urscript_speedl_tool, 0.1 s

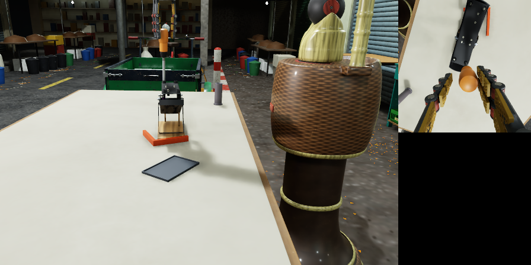R -129 33 1307, 0 100 0, -89 0 -45, 50. Base. Camera 400, 0 31 95, 100 -1 0

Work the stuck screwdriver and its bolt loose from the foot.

speedl(in_tool([0.001, -0.007, 0.000, -0.01, 0.00, -0.12]), a=5)
rq_move(159)
set_base([0.000, 0.000, 0.00])
